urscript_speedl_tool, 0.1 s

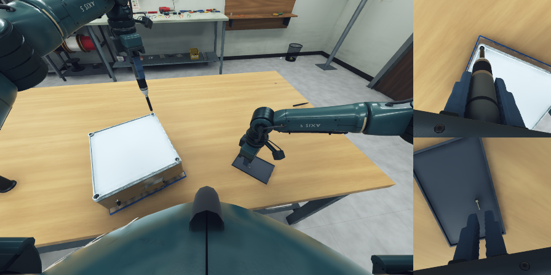R 157 489 318, -1 100 0, -61 0 -79, 9. L -239 237 521, 0 100 -1, 65 0 -76, 29. Base. Head 0 48. Camera 530, 0 74 67, 100 0 0

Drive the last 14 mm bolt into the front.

speedl(in_tool([0.005, 0.001, -0.001, 0.02, 0.01, -0.03]), a=5) # right
rq_move(233) # right
speedl(in_tool([0.000, 0.000, 0.000, 0.00, 0.00, 0.00]), a=5) # left
rq_move(219) # left
set_base([0.000, 0.000, 0.00])
set_head([0.00, 0.00])
